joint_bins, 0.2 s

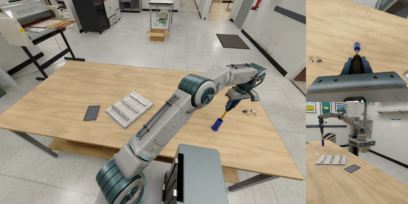R joints 127 55 -21 49 17 78 -73, -424 -471 247, 0 2 -100, 94 34 1, 29. Torso joints 533. Base. Head -80 47. Camera -63 71 784, 12 -67 -73, -98 -17 0

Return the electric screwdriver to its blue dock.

127 132 129 137 129 115 127 45 128 128 128 128 128 128
